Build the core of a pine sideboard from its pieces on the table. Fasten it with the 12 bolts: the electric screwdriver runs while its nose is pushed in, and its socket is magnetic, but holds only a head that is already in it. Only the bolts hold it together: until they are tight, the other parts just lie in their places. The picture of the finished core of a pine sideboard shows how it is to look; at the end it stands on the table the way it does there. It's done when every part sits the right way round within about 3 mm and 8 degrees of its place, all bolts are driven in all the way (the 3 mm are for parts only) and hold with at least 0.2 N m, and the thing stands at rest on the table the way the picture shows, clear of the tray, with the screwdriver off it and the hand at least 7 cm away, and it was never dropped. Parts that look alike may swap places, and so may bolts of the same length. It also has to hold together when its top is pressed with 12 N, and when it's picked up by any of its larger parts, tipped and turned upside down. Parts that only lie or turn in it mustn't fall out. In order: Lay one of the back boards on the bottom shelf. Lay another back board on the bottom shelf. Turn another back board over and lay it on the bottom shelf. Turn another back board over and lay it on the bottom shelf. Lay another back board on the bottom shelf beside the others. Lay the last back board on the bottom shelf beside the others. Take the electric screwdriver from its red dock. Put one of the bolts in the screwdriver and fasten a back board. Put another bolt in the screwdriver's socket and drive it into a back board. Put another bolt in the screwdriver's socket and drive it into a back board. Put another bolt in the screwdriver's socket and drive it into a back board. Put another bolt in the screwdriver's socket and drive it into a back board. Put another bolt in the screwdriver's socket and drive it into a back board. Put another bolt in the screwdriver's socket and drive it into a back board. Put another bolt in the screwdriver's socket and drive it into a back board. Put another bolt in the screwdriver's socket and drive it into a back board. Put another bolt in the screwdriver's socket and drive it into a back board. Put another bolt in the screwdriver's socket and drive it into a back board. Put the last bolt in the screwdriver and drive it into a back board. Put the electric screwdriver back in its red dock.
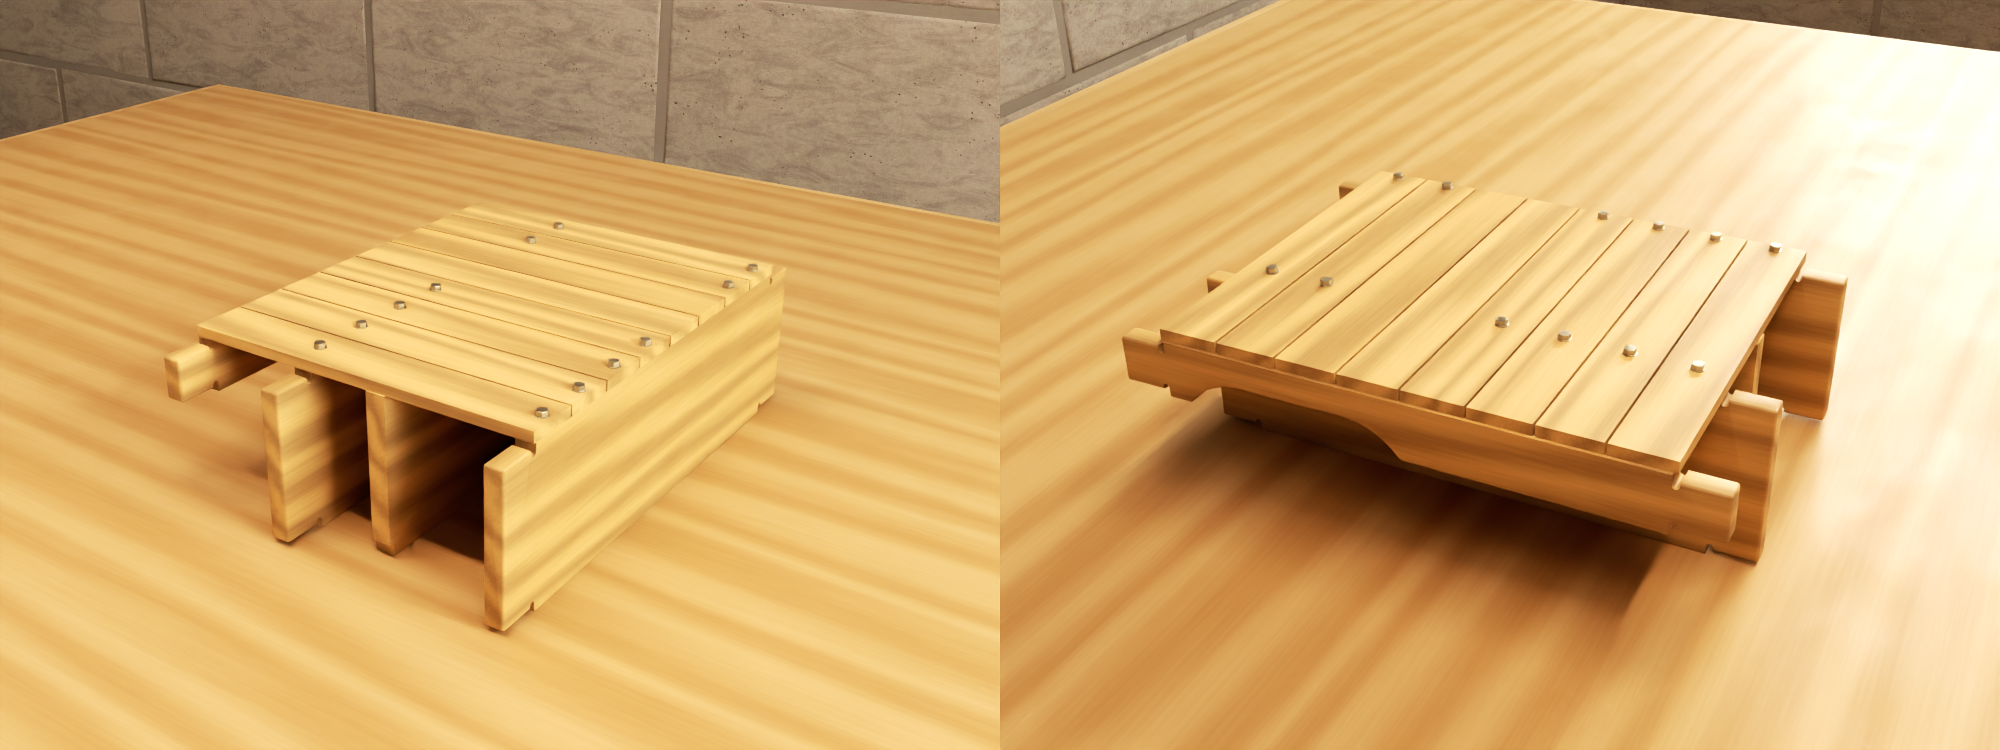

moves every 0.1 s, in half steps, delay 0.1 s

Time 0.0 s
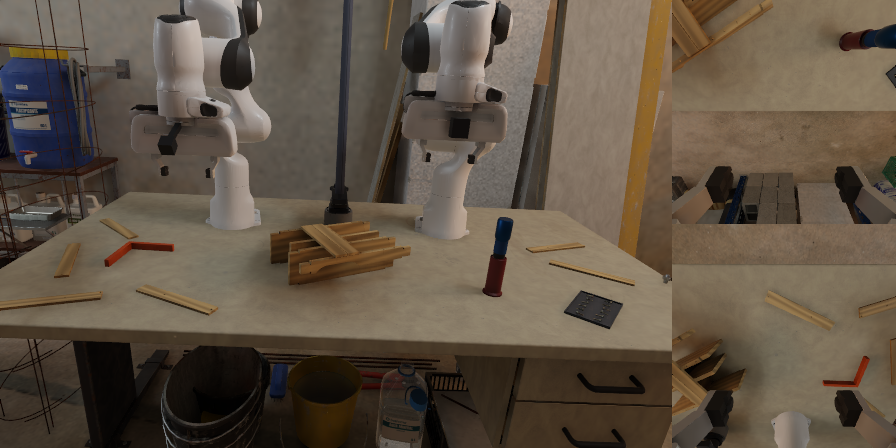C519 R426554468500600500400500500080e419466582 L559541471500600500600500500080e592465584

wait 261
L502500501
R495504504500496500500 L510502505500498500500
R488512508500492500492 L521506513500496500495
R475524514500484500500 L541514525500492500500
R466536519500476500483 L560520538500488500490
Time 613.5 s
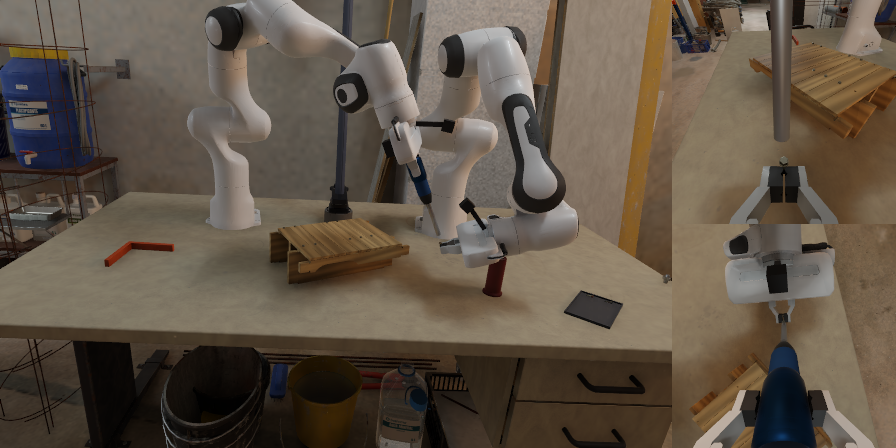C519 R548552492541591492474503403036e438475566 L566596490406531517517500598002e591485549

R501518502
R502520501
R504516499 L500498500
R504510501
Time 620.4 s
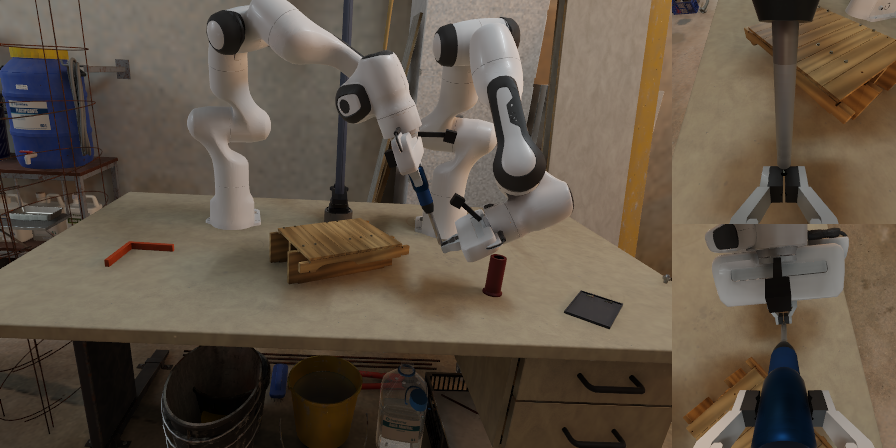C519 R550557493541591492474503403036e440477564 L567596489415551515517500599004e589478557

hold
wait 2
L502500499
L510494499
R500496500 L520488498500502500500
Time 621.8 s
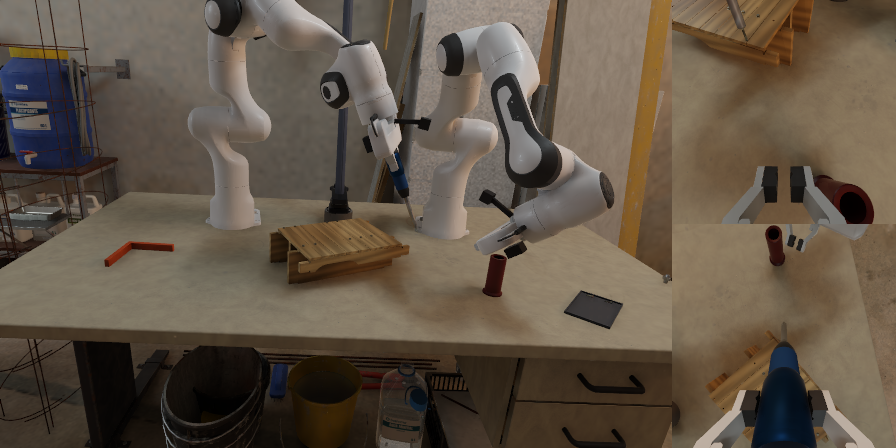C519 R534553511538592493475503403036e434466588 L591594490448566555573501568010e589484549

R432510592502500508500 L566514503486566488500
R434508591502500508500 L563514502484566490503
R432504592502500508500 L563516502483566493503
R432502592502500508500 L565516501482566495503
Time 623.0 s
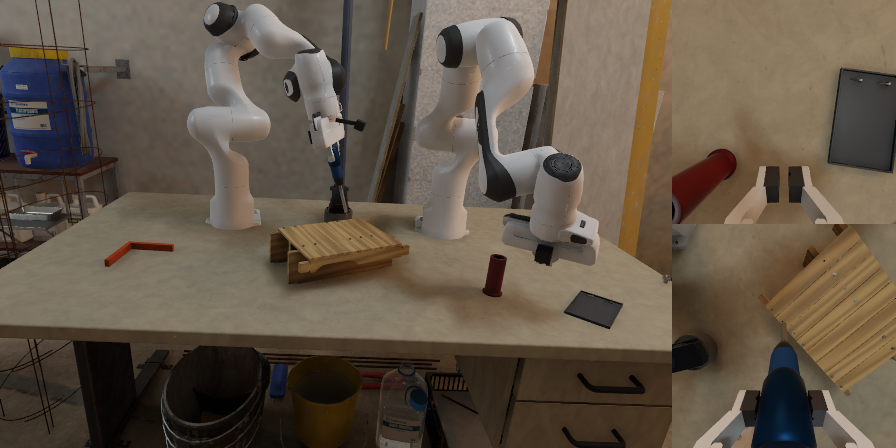C519 R501559555527596495474502403036e415473644 L633603490527590534576502435007e592478557

L561518500485566513500e525490513
L560516498488564514500
L560516498490564516500
L558518499491564517500
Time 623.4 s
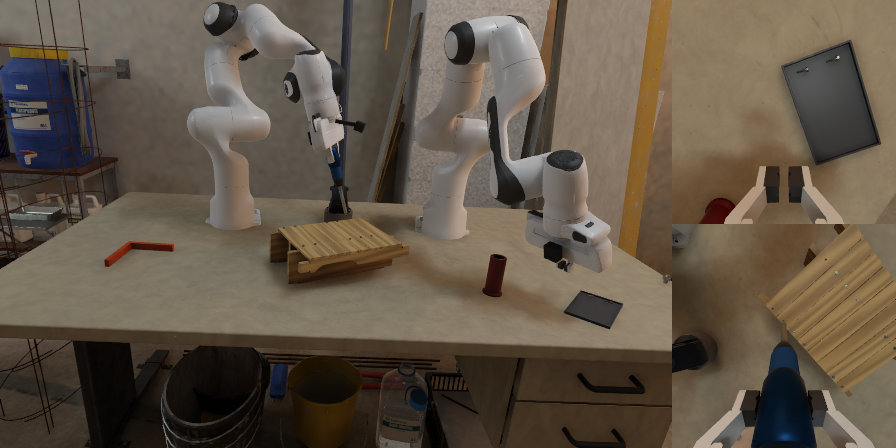C519 R501560555527596495474502403036e415473644 L646607489529595513536501407007e599476559

L559520501493564519500
L559522501498564520500
L559522501500564519500
L557524501501564518500
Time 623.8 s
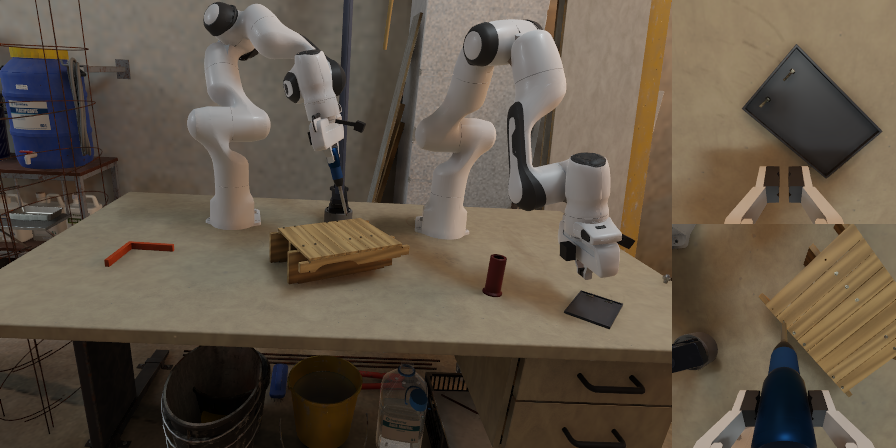C519 R501560555527596495474502403036e415473644 L658611489518598500488502401007e612478558

L554524500501564518500
L551526501503562518500
L544528501505554515500
L536528502506546513500
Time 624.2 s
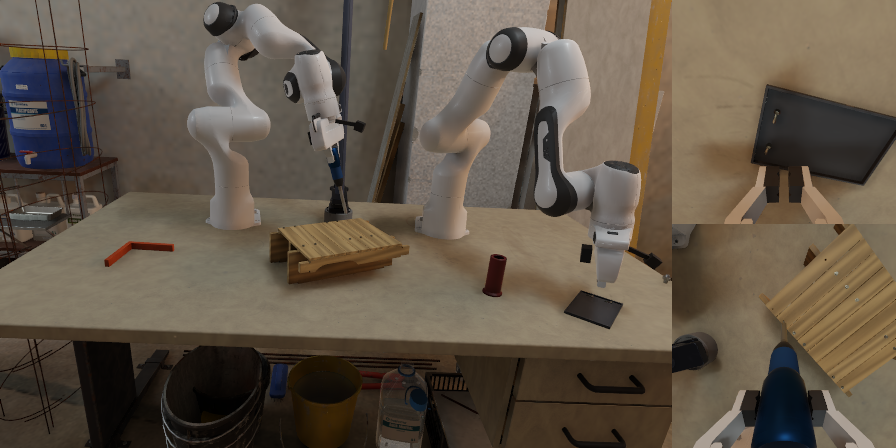C519 R501560555527596495474502403036e415473644 L669617489505600498445501416007e627483559

L521524502505532509500
L511516501504520505500
hold
hold
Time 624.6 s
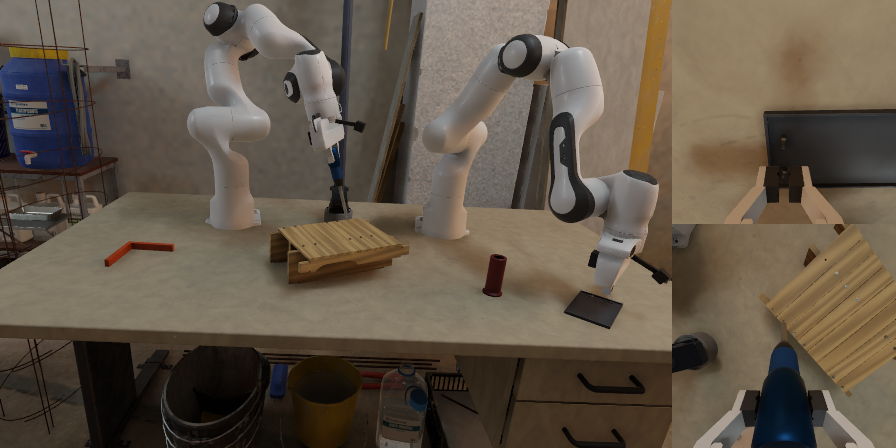C519 R501560555527596495474502403036e415473644 L672621489500600501431501427007e632486558

hold
hold
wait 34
R500500500 L500502500502500499500
R502504501 L500504500503500497500
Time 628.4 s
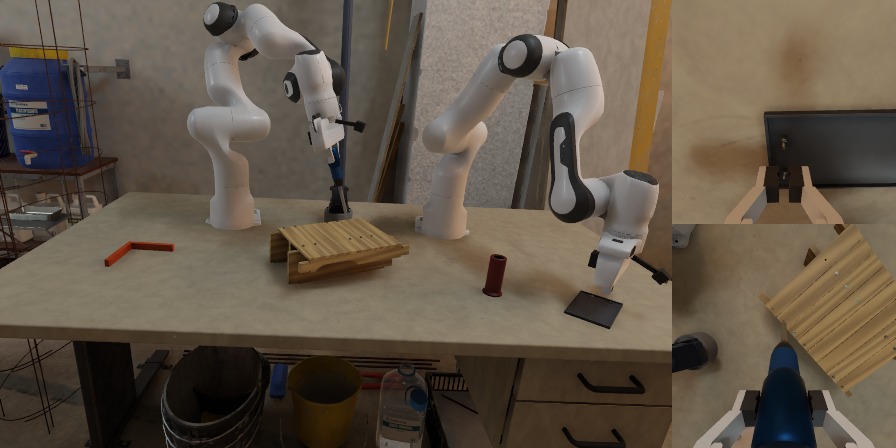C519 R501560555527596495474502403036e415473644 L672621489500600501432501427007e632486558

R502508501 L500508500508502493500
R502508501 L502510499514500491500
R502508499 L501512498516500491500
R500506500 L500510500514500491500
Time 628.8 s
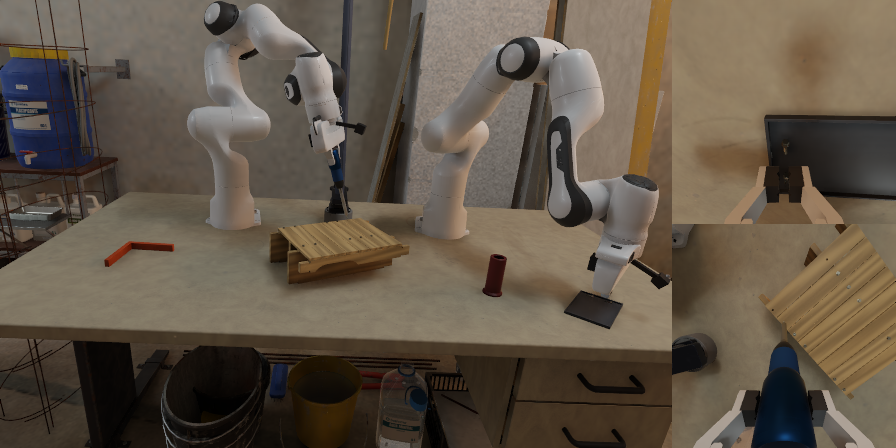C519 R502562555527596495474502403036e416472642 L672623489506599510432511428007e629488554

R498504501 L498512501508500493500
R496502501 L500512500
L501512502
R496498499 L500508500
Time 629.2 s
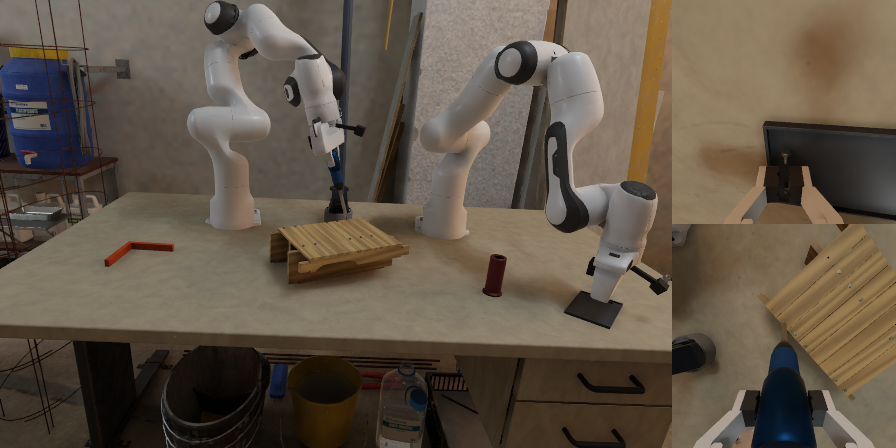C519 R501562555527596495474502403036e416472642 L672625489509599513432516428007e628490551

R502498499502498506500 L500506500
R512496498502500512500 L500504500
R524496495503500518500 L500504500
R532496494505500524500
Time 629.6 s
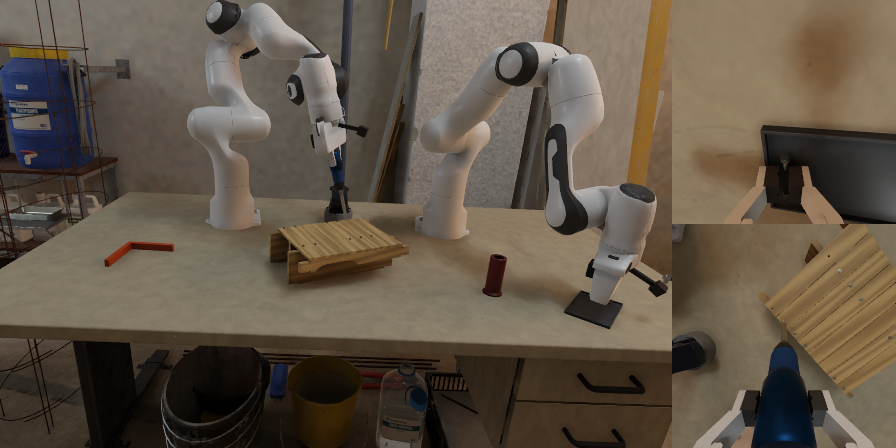C519 R504562555521598496474502403036e419471640 L672626489509599513432516428007e629490551

R538496493504500526500
R538498493504498526500 L499500498
R532498494506498521500
R522500495504500513500
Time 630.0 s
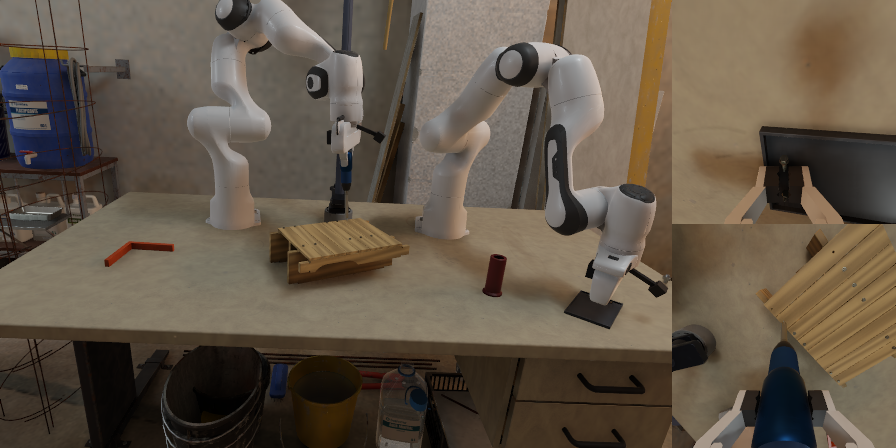C519 R512561554502600500475500403036e429468630 L672626489509599513432515428007e629491551

R512500498 L499500498
R506500498501500502500 L496502495
R502498499
hold
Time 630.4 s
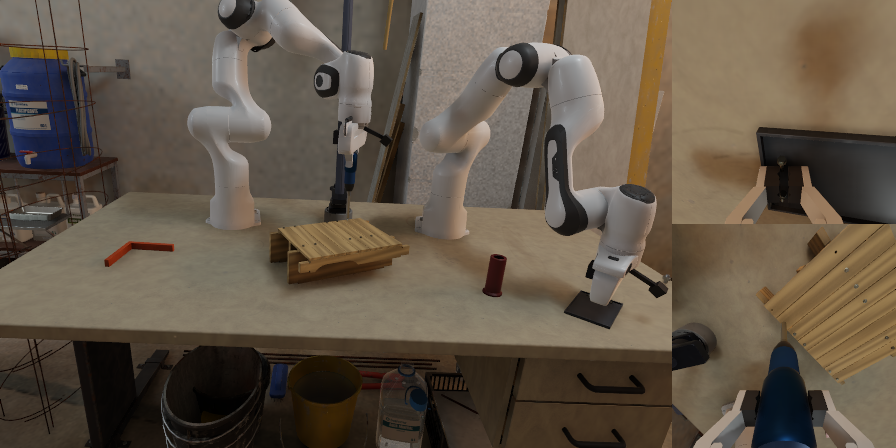C519 R513562553499600500474500403036e430467627 L672627489509599513432516428007e628491551

L500500500497500503500
L500502500490500507500
L500502500485500511500
L501502502483500512500
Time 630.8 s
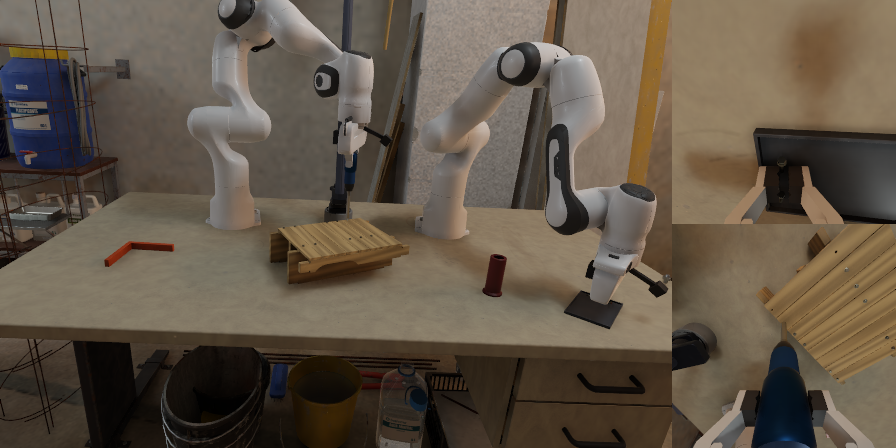C519 R513562553499600500474500403036e430467628 L672627489504600507432508427007e631490553

L501500502486500509500
L502500501493500504500
hold
L500502500
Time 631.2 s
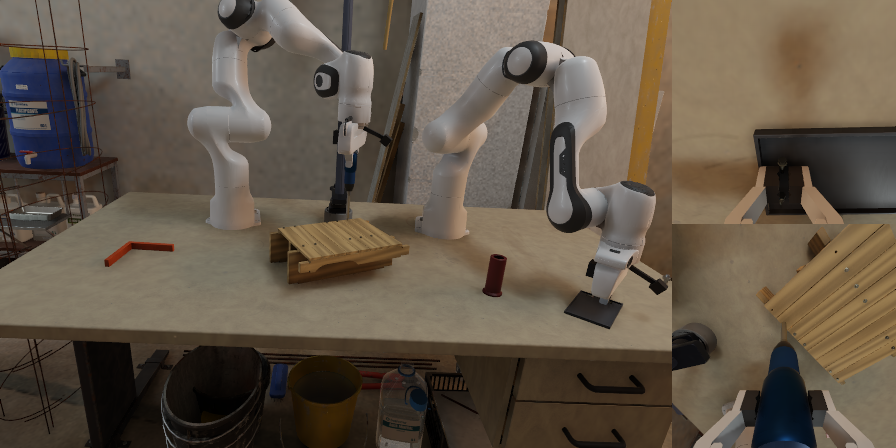C519 R513562553499600500474500403036e430467628 L672627489500600500431500427007e634490555

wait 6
L500500500500500500493
hold
hold
hold
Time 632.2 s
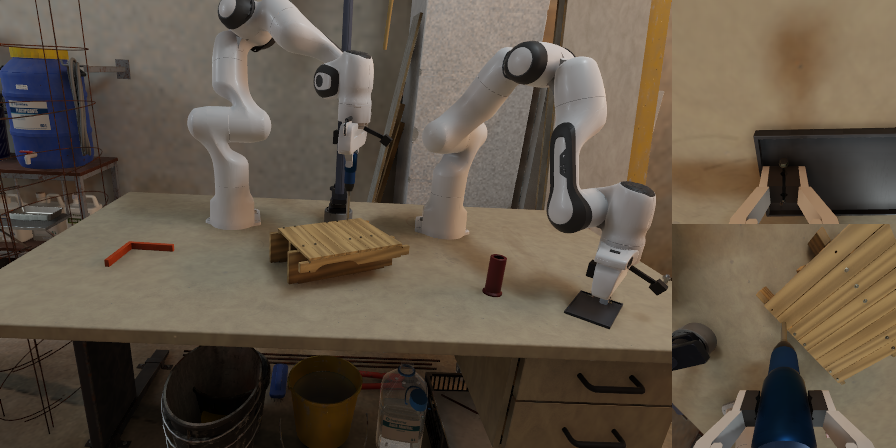C519 R513562553499600500474500403036e430467628 L672627489500600500431500427001e634490555

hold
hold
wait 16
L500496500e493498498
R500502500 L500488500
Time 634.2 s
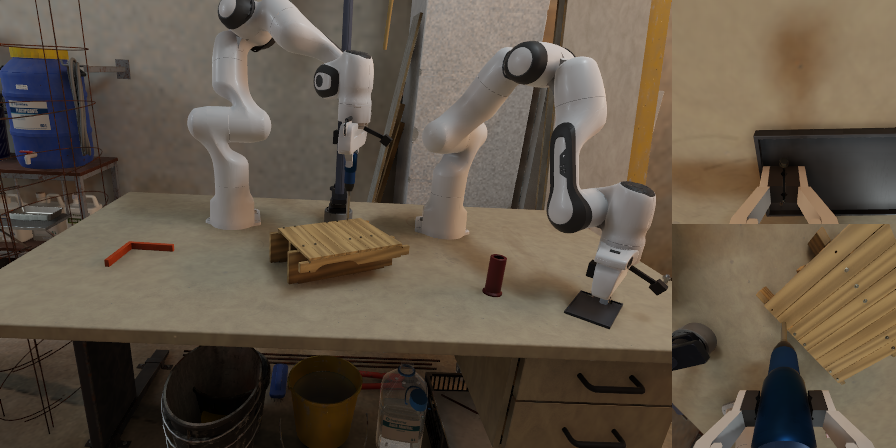C519 R513562553499600500474500403036e430467628 L672627489500600500431500427002e634490555

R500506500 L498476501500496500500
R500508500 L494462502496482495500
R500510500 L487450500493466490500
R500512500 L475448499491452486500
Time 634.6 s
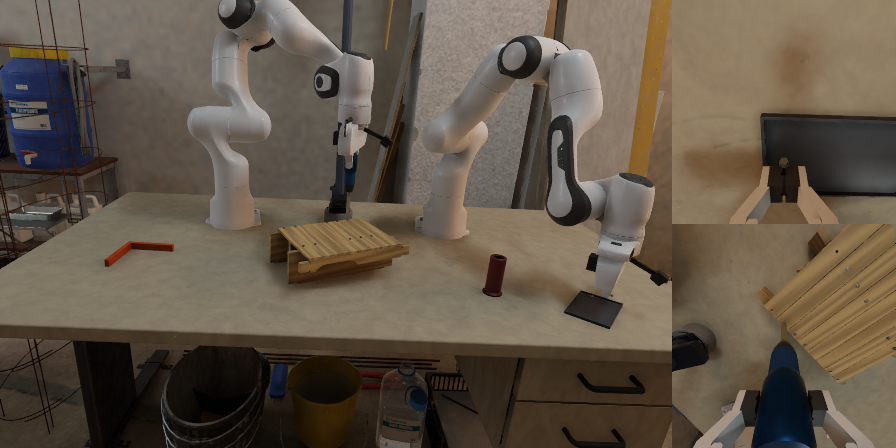C519 R513563553499600500474500403036e431467627 L671619489504600498442500419002e629485558

R500510500 L462450499493442483500
L451456498494438479500
L446460500495440478500
R500508500 L444466500497440478500
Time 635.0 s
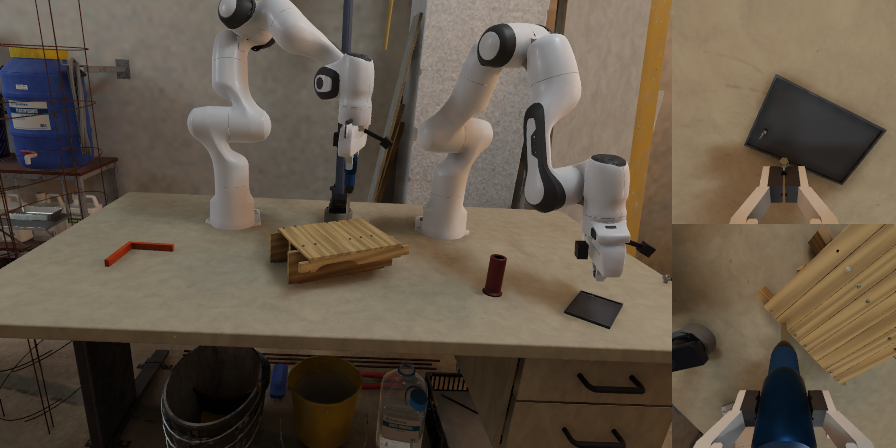C519 R513563553499600501474500403036e431467626 L661609489519598497484500401002e613478559

L443468499499440477500
L439472500504440478500
L435474501506438479500
L434476503510438478500
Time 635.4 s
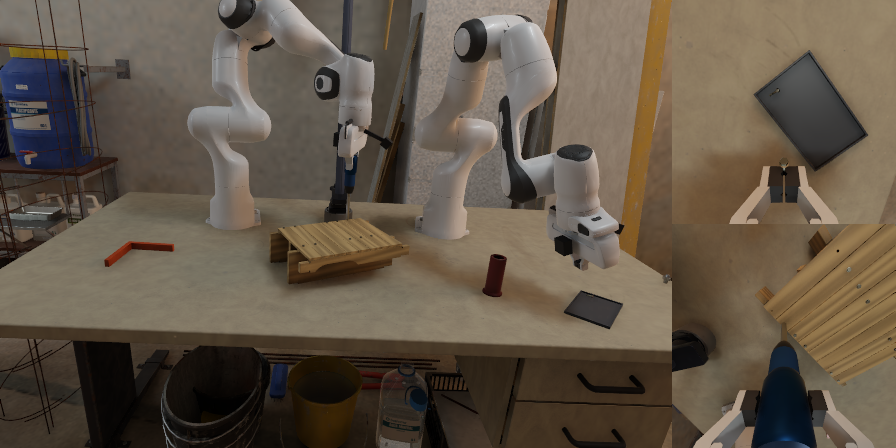C519 R513563553499600501474500403036e431467626 L648603489532594510530500405002e600475562

R501508502 L434476503513438479500e451502496
L434476503515438481500
L432478504516438483500
R498508501 L430480503518438484500
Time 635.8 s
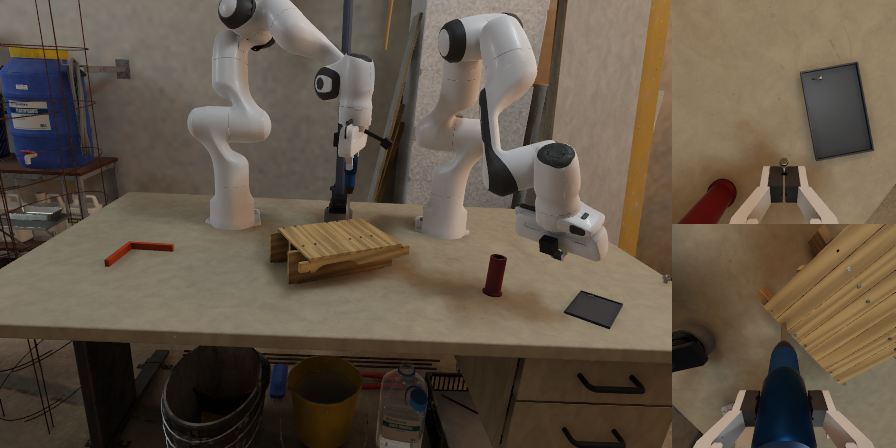C519 R513564553498600501474500403036e431467626 L634598490534588534570500429002e591476560

L430482503521436485500
L428484503522436489500
L428486503523438493500
L425488502524438495500
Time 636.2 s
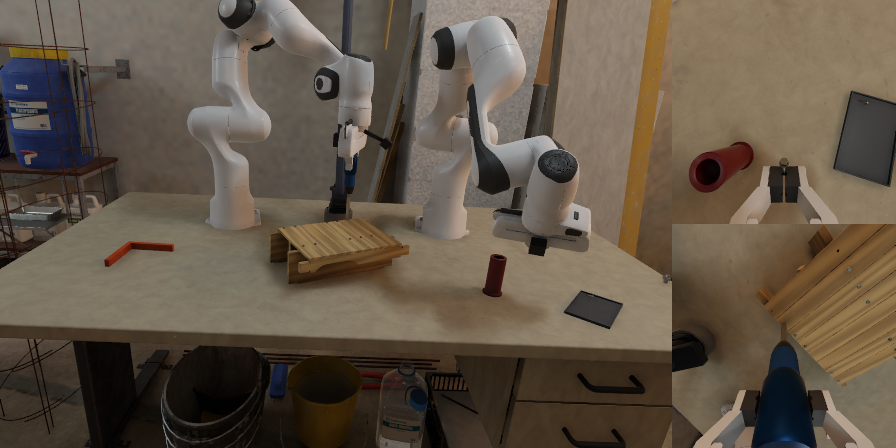C519 R513564553499600501474500403036e431467626 L619594491519579559595500469002e586481554

L425488502524436497500
R500508500 L425488502525436501500
L427490501525436505500
L427492499523434508500
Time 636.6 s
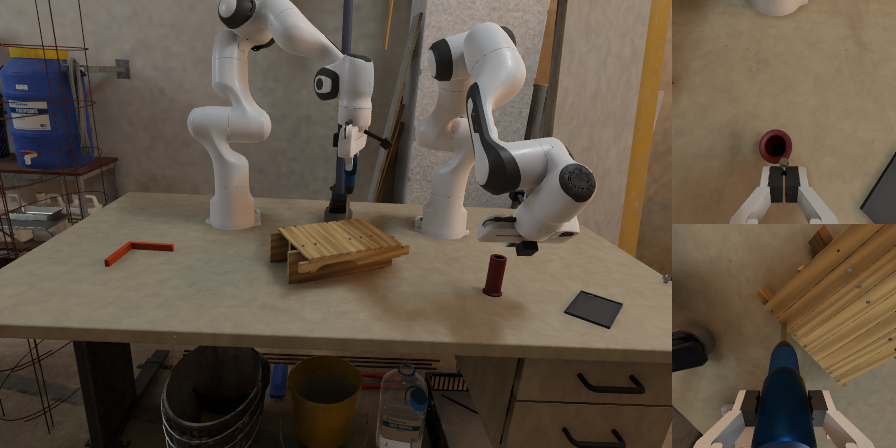C519 R513564553499600501474500403036e431467626 L603592491489567573599499516002e585487547

R501508502 L424490498521434508500
L424490498520436511500
L424492498519436515500e508500498
R498508501 L426496498518434518500
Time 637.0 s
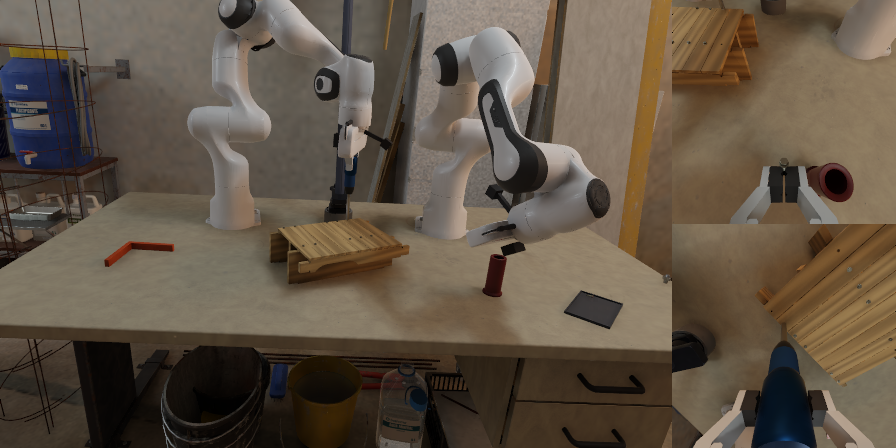C519 R513564553499600501474500403036e431467626 L587590491451555568581499559002e587489545

L427500495516434518500
L429504494514434519500
R501508502 L432510496510436520500
L444520496508442519500
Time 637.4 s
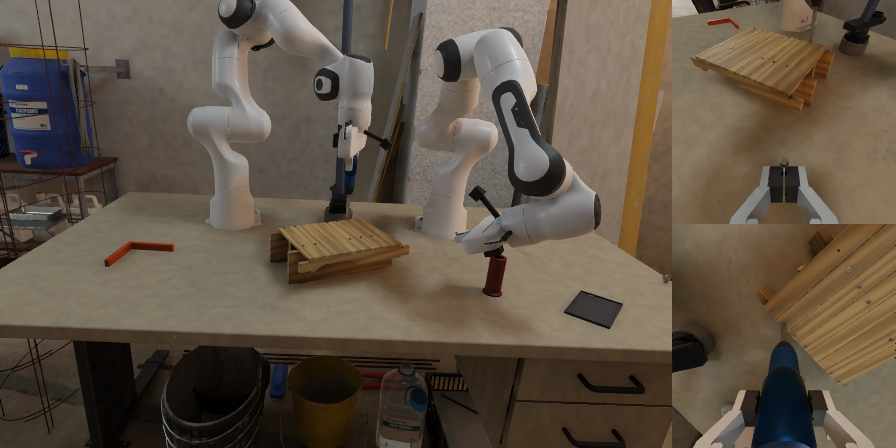C519 R513564553499600501474500403036e431467626 L571590490418540541545499589002e589485548

L461528495505450515500
R500508500 L480528496504464511500
L493520498500478506500
L500512500499488502500
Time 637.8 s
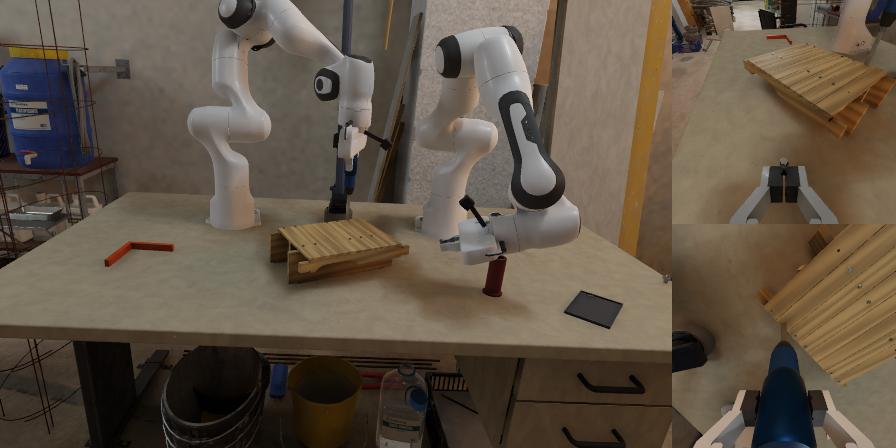C519 R513564553499600501474500403036e431467625 L566595489407531518519499598002e590485549

L500504500
hold
hold
R501510502
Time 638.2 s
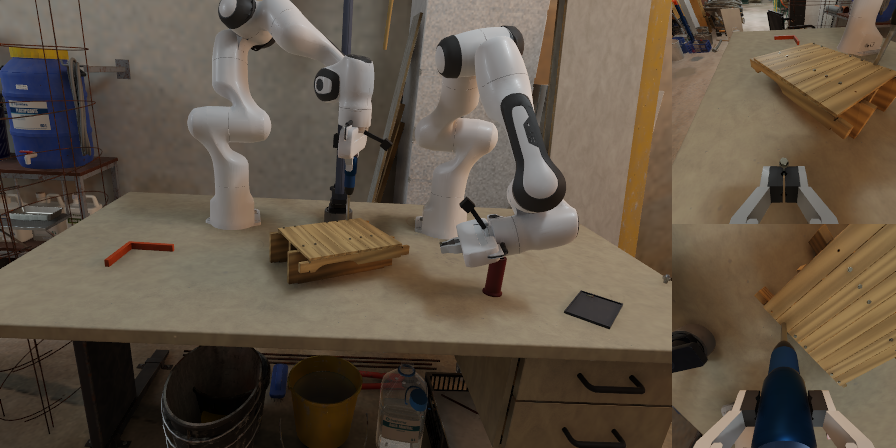C519 R513564553499600501474500403036e431467625 L566596489406531516517500599002e590485549

hold
hold
R498508501
hold
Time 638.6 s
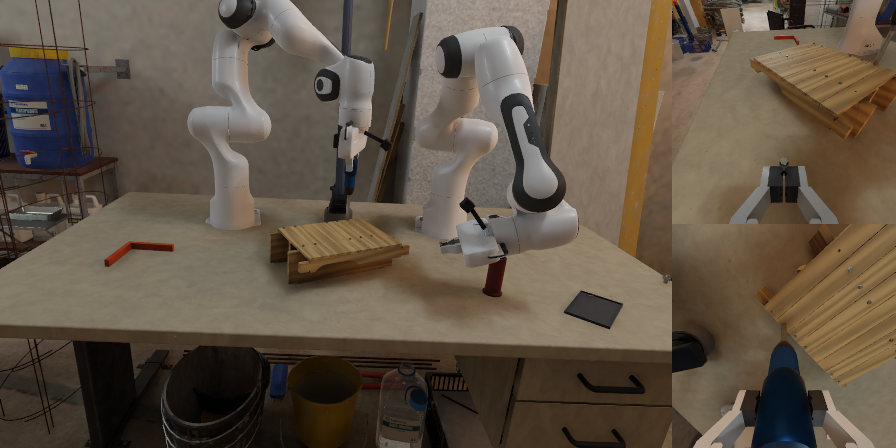C519 R513565553499600501475500403037e431467625 L566596489406531516517500599002e590485549

hold
hold
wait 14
R497502497503500497500
R494496487509500495500
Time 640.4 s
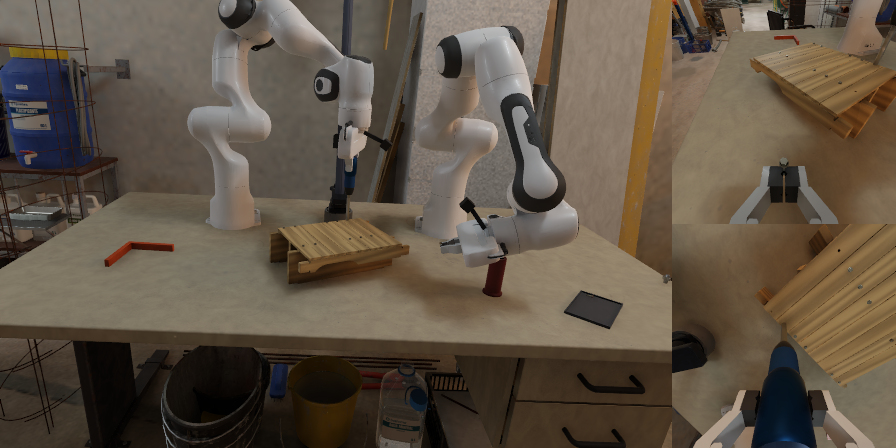C519 R513565553499600501474501403037e431466625 L566596489406531516517500599002e590485549

R492500473519500494500
R488506460529500491500
R485508452534500489500
R485512452534500489500
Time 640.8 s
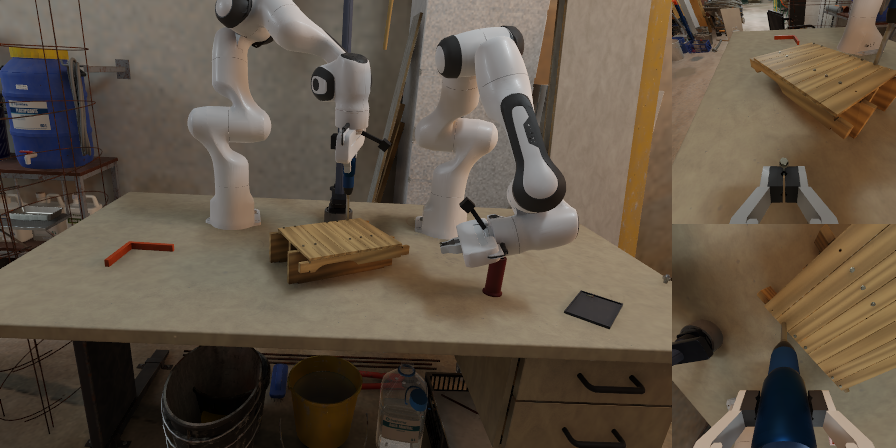C519 R511564546504598518475518405037e432464612 L566596490406531516517500599002e590485549

R488512460529502491500
R490510467523502493500
R496498480513500496500
R499484490
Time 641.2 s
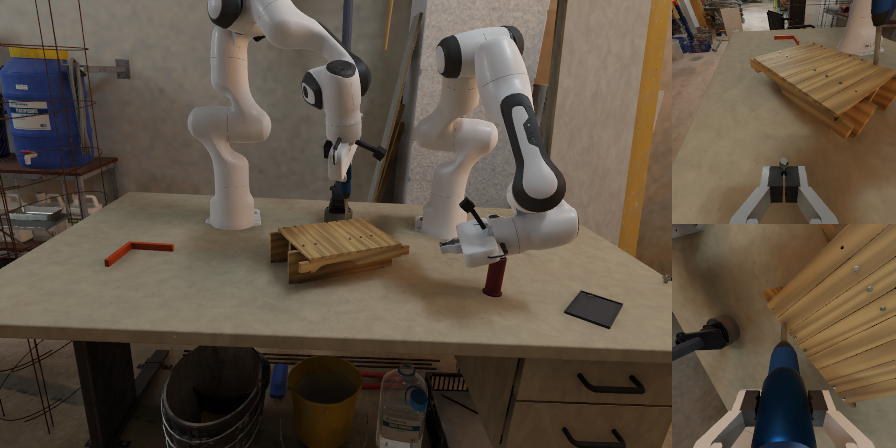C519 R509566539510592538477539411037e432464597 L566596489406531516517500599002e590485549

R507466489495502497500
R518452478490502495500
R537452457487502491500
R557464434482504489500
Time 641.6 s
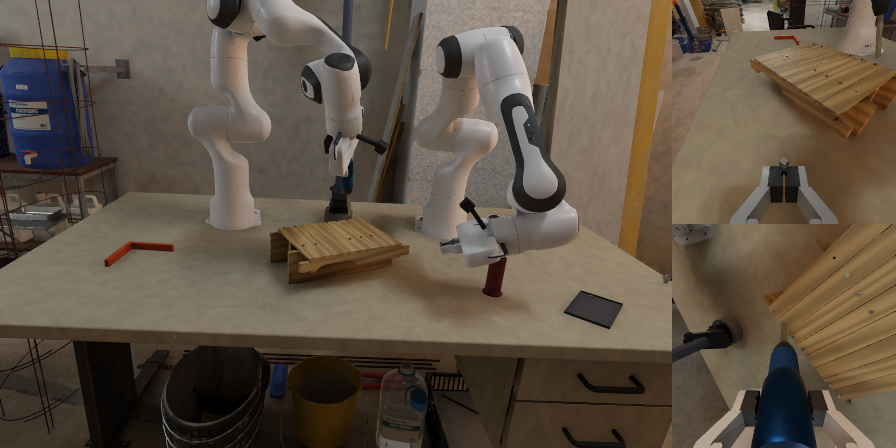C519 R512559535513593534477536410037e432464599 L566596489406531516517500599002e590485549

R566478421479504486500
R570482420476504484500
R572482420476504484500
R572482420476504484500
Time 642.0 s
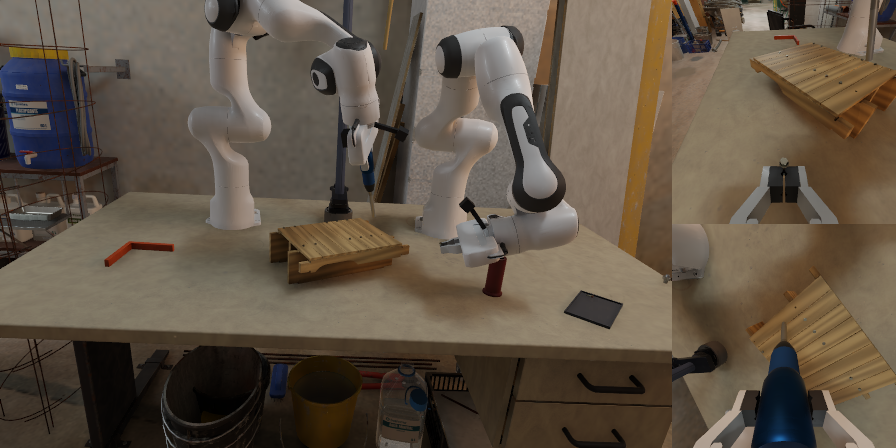C519 R526554519522596519477524406037e433466586 L566596490406531516517500599002e590485549

R571482418478506482500
R572484420478506482500
R565488426478504484500
R557492439479502486500
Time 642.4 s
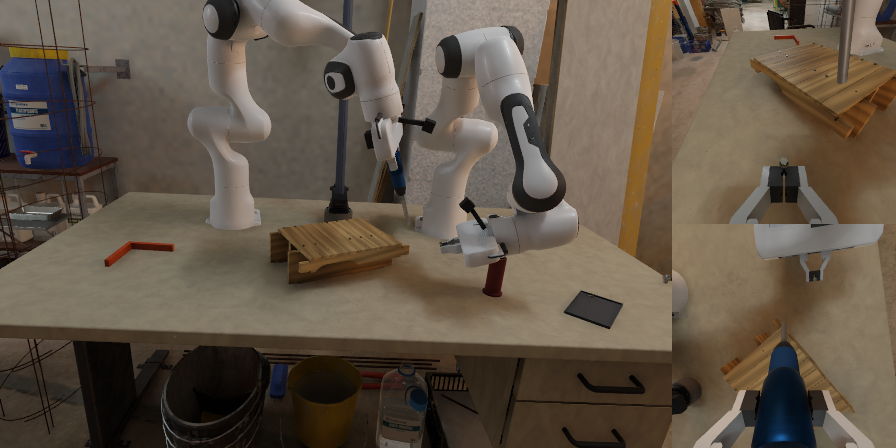C519 R541550501533594503476511404037e436472572 L566596489406531516517500599002e590485549

R540500454484502490500
R523510474491502492500
R510510491
R504504499497500497500e496502493
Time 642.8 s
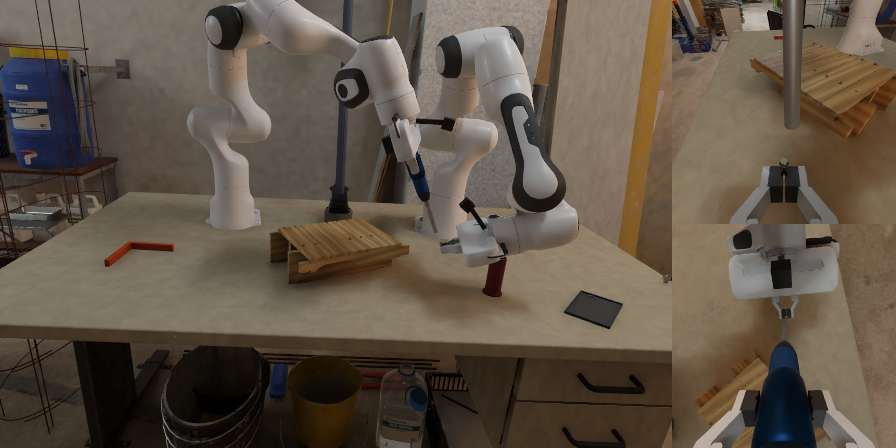C519 R548551493539592494475504403037e438475566 L566596489406531516517500599002e590485549

hold
hold
hold
hold
